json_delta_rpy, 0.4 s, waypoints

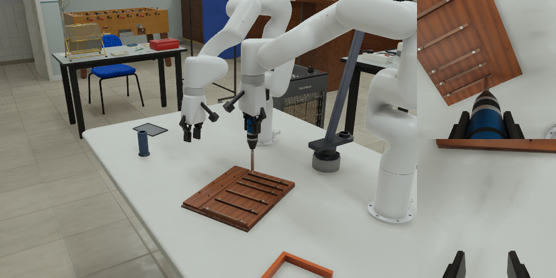R 418 -269 131, 12 6 -99, 90 42 14, 47. L 293 -61 209, -1 -1 -100, 0 -100 1, 37. Camera 1018 978 688, -44 -81 -39, -88 48 -3

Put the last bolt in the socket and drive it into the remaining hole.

{"right": {"position": {"x": 0.0, "y": -0.1, "z": 0.0}, "rotation": {"roll": -0.1, "pitch": 0.0, "yaw": 0.0}}, "left": {"position": {"x": 0.0, "y": -0.2, "z": -3.2}, "grip": 0.31}}
